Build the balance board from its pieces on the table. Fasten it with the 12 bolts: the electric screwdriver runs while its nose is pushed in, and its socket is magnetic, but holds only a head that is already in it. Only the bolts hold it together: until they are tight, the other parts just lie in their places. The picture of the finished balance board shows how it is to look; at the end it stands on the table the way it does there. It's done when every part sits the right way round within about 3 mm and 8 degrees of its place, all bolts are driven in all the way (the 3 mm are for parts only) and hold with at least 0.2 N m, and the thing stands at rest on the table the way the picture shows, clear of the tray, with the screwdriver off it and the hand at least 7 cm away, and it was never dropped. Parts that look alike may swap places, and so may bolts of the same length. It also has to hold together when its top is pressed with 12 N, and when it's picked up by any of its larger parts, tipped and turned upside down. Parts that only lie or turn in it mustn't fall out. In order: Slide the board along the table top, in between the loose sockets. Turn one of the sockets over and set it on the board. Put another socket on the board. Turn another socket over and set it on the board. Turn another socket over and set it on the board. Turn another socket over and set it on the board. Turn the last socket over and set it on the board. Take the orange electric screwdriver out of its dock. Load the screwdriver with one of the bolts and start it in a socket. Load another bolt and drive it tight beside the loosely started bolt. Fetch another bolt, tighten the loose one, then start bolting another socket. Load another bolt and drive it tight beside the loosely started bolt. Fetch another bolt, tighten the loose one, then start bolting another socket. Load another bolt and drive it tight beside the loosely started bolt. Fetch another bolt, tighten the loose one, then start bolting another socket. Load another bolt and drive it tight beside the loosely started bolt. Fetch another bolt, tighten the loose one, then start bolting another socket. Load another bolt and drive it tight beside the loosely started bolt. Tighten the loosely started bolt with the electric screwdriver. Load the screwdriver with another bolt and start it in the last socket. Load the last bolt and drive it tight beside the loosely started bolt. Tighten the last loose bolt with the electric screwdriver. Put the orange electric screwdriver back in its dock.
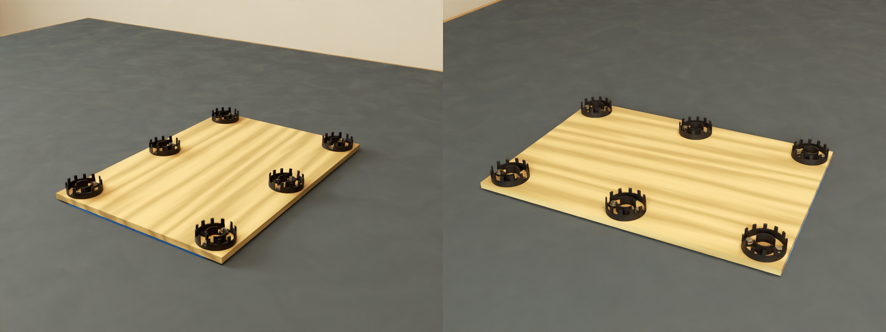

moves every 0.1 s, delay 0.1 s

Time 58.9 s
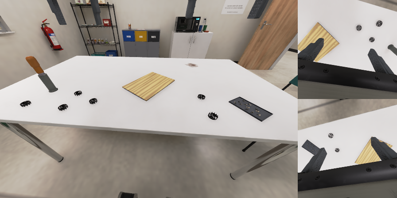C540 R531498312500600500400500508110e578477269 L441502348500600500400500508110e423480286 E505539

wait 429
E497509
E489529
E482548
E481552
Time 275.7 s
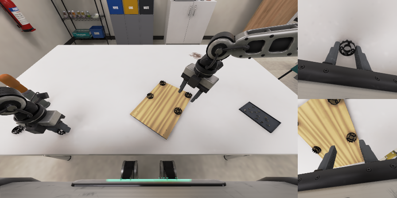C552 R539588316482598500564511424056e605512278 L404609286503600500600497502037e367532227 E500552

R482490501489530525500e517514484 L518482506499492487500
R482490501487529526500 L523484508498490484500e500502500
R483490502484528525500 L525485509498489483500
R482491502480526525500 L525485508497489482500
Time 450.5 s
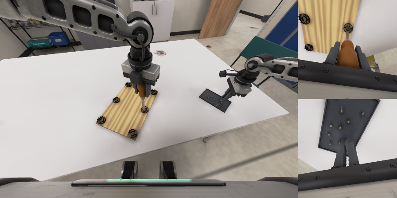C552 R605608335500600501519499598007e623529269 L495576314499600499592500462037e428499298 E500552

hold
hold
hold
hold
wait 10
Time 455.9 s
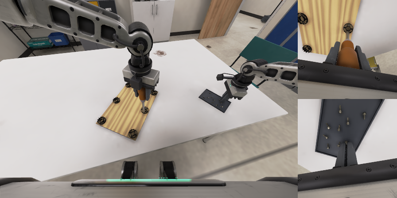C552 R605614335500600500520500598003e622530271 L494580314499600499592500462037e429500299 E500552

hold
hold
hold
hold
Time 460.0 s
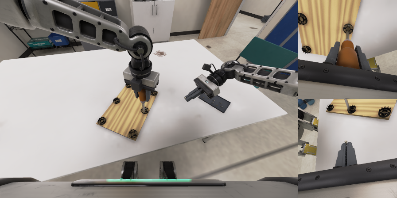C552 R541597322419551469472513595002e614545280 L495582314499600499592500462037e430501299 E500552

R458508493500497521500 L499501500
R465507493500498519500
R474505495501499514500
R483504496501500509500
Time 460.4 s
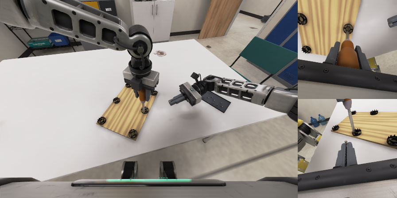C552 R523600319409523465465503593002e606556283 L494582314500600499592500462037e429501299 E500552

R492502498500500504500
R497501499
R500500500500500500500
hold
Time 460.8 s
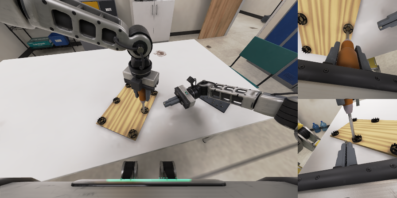C552 R520600318408518465465500594002e605558283 L494582314500600499592500462037e429501299 E500552

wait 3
L500502500
hold
L500503500
L500505500
L500505500
L500505500
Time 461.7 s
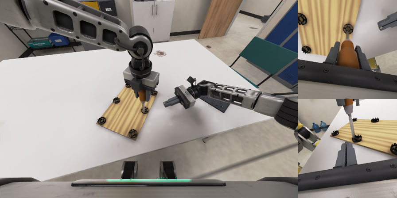C552 R520600318408518465465500594002e605558283 L495583314499600499592500462037e430501299 E500552

hold
hold
L500504501
hold
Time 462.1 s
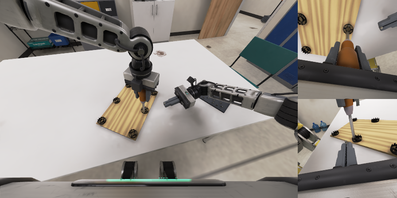C552 R520600318408518465465500594002e605558283 L495583314499600499592500462037e430502299 E500552

L500504500
hold
L500504500
L500505500
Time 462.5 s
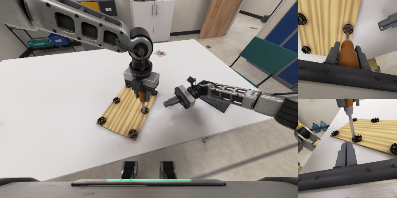C552 R520600318408518465465500594002e605558283 L495583314499600499592500462037e430502299 E500552

hold
hold
L499505500
hold
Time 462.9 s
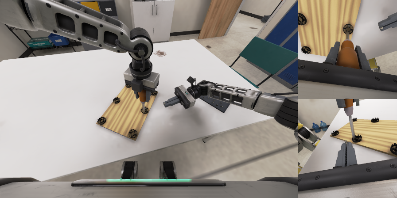C552 R520600318408518465465500594002e605558283 L495583314499600499592500462037e430502299 E500552

hold
L500505500
hold
hold
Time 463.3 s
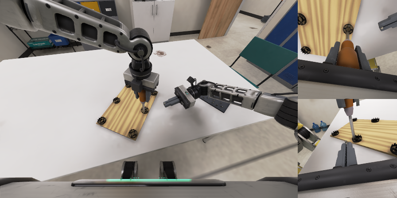C552 R520600318408518465465500594002e605558283 L495583314499600499592500462037e430502299 E500552

hold
hold
hold
hold
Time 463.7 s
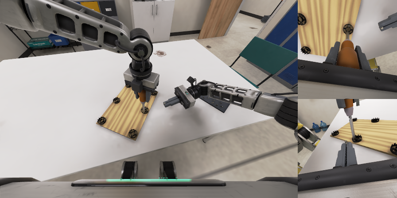C552 R520600318408518465465500594002e605558283 L495584314499600499592500462037e430502299 E500552

hold
hold
hold
hold
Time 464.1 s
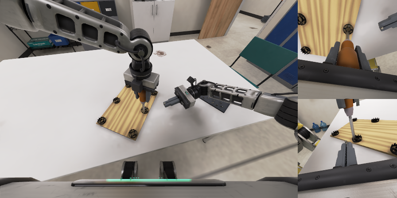C552 R520600318408518465465500594002e605558283 L495584314499600499592500462037e430502300 E500552

hold
L500504500
hold
hold
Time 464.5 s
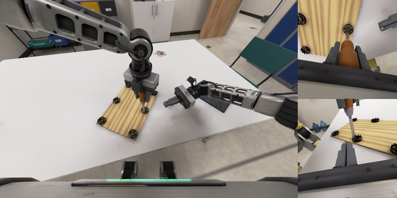C552 R520600318408518465465500594002e605558283 L495584314499600499592500462037e430502300 E500552

L500501500
L499488500
L498475500
L499472500
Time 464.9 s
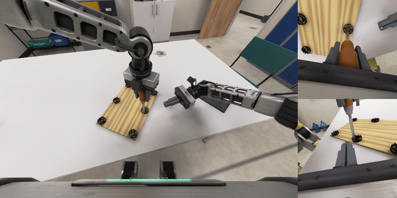C552 R520600318408518465465500594002e605558283 L494582314499600499592500462037e429501299 E500552

L500480500
L501490500
L500496500
hold
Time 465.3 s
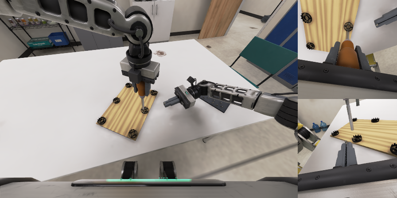C552 R520600318408518465465500594002e605558283 L494573314499600499592500462037e428497297 E500552

hold
hold
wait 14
L501499502
L503499505
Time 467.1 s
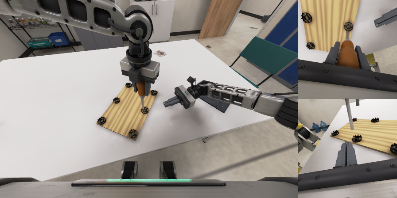C552 R520600318408518465465500594002e605558283 L494573314499600499592500462037e428497297 E500552

L504504508
L504510510
L504513510
L504512509
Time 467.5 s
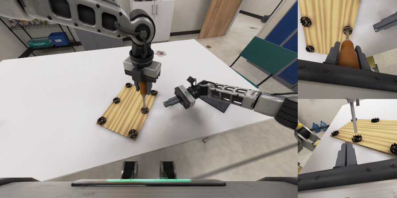C552 R520600318408518465465500594002e605558283 L496576318499600499592500462037e430499298 E500552

L503509507
L502504504
L501502500
L500501499
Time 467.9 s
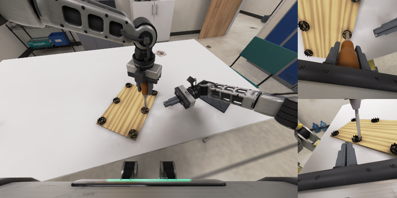C552 R520600318408518465465500594002e605558283 L497580320499600499592500462037e432502300 E500552

hold
L500500500
L500501500
hold
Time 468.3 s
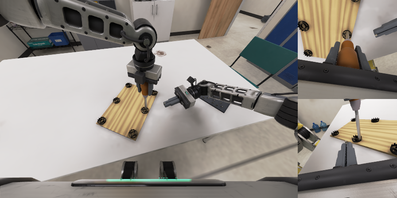C552 R520600318408518465465500594002e605558283 L497580320499600499592500462037e432502300 E500552

L500500499
L500500499
L500501500
hold
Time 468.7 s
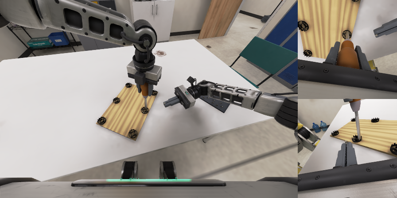C552 R520600318408518465465500594002e605558283 L497581320499600499592500462037e432503300 E500552

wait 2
L500500500
hold
L500500500
L501500501
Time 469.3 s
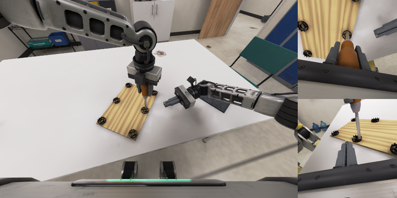C552 R520600318408518465465500594002e605558283 L497581320499600499592500462037e432503300 E500552

hold
L500500500
hold
L500500500
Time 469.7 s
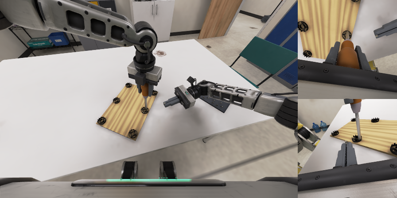C552 R520600318408518465465500594002e605558283 L497582320499600499592500462037e432503300 E500552

hold
hold
hold
hold
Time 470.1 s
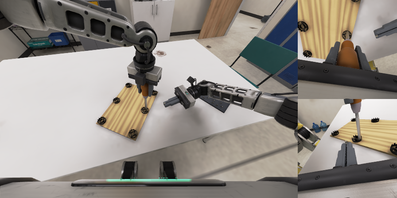C552 R520600318408518465465500594002e605558283 L497582320499600499592500462037e432503300 E500552

hold
hold
L500501500
L500502499
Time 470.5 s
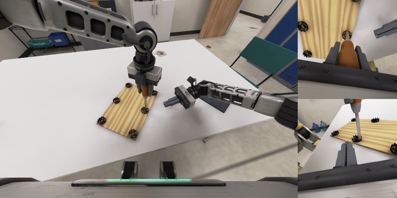C552 R520600318408518465465500594002e605558283 L497582320499600499592500462037e432503300 E500552

hold
L500503500
L500505500
L500506500
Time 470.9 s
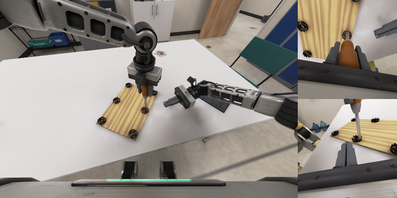C552 R520600318408518465465500594002e605558283 L497582320499600499592500462037e432503301 E500552

L500506500
hold
L500504500
hold
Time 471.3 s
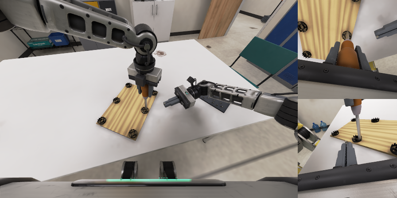C552 R520600318408518465465500594002e605558283 L497583320499600499592500462037e433504301 E500552

L500504500
hold
hold
hold
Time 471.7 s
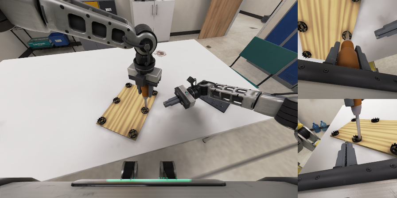C552 R520600318408518465465500594002e605558283 L497583320499600499592500462037e433504301 E500552

L500504500
hold
L500504500
hold
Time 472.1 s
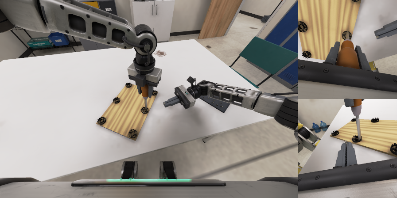C552 R520600318408518465465500594002e605558283 L497583320499600499592500462037e433504301 E500552

L500504500
hold
L500504500
hold
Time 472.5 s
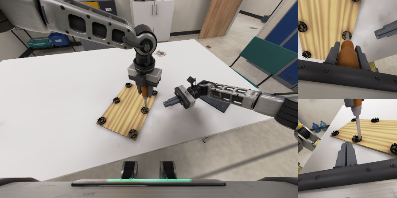C552 R520600318408518465465500594002e605558283 L497583320499600499592500462037e433504301 E500552

hold
hold
hold
L500504500
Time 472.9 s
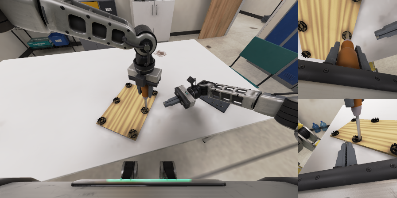C552 R520600318408518465465500594002e605558283 L497583320499600499593500463037e433504301 E500552

hold
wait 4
L500502500
L499490500
L499476499
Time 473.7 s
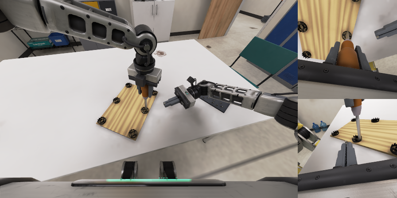C552 R520600318408518465465500594002e605558283 L497582320499600499592500462037e432503301 E500552

L500472499
L501478499
L501489500
hold
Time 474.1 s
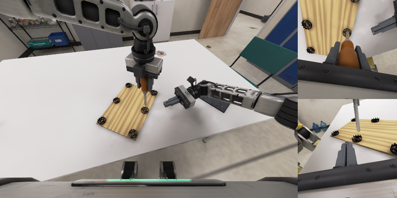C552 R520600318408518465465500594002e605558283 L497573320499600499592500462037e431500299 E500552

hold
hold
hold
hold
hold
L500499500
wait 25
L503497500
L508494499
L516488498500499500500e515493499
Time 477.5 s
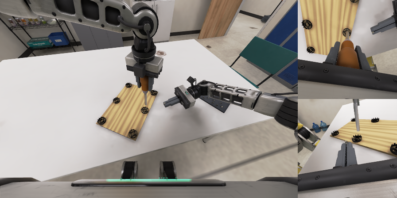C552 R520600318408518465465500594002e605558283 L498572320499600499592500462037e432499299 E500552

L522484498
R500500500 L528482497
L533482495500499500500
L531486496
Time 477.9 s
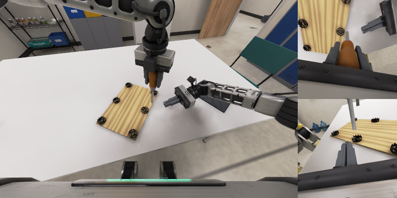C552 R520600318408518465465500594002e605558283 L507566319499600499593500463037e440496299 E500552

L525491497
L516495498
L509498499
L505499500500500499500
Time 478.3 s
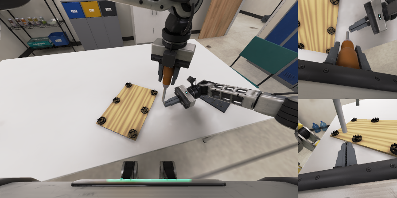C552 R520600318408518465465500594002e605558283 L518562318499600499593500463037e450495299 E500552

L503499499
hold
L501499500
hold
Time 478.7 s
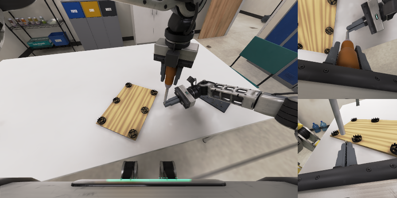C552 R520600318408518465465500594002e605558283 L519562317500600499593500463037e451496299 E500552

hold
hold
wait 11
L500502500500499500500
L500505500
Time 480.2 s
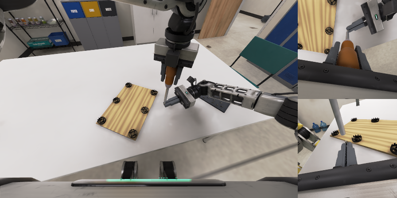C552 R520600318408518465465500594002e605558283 L520562318500600499593500464037e451496299 E500552

L501506500500499501500
L501505500
L501504500
L500503499
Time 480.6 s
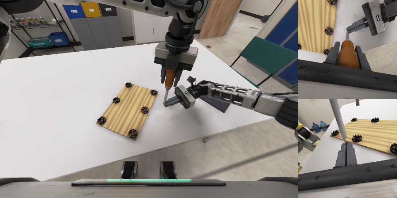C552 R520600318408518465465500594002e605558283 L520565318499600499594500465037e452497299 E500552

L500502499
L500501500
L500501500
L500501500
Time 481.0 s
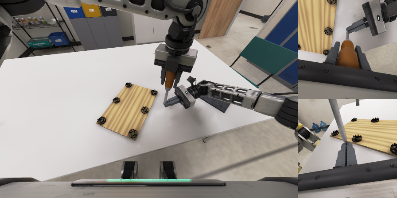C552 R520600318408518465465500594002e605558283 L520566318499600499594500465037e452497299 E500552

L500500500500498500500
R500499500 L500500500500496500500
L500500501500494500500
L500500501500493500500
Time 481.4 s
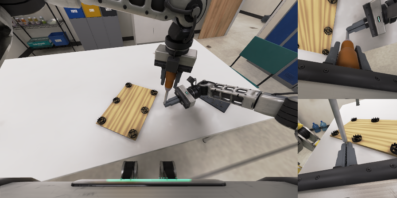C552 R520600318408519465465500594002e605558283 L520566318499600498595500470037e452497299 E500552

L499500500500493500500
L499500499500494500500
L499500499500494500500
L500500499500493500500
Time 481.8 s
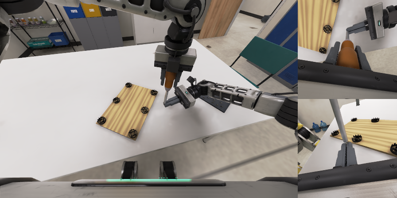C552 R520600318408519465464500593002e605558283 L520566318500600499598500480037e452497299 E500552

L501500500500493501500
L501500501500493501500
L500500500500493500500
L499500500500494500500
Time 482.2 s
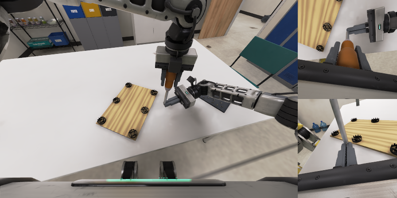C552 R520600318408518465465500594002e605558283 L520567318500600499599500490037e453496299 E500552

L499500500500499500500
L500500500500504500500
L500500500500504500500
hold
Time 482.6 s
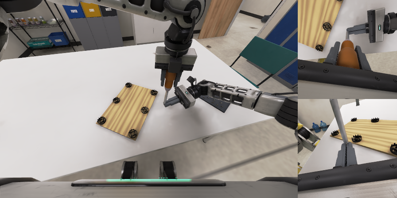C552 R520600318408519465465500594002e605558283 L520567318500600499599500490037e452496299 E500552

hold
hold
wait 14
R500500500500500500514
R500500500500500500507
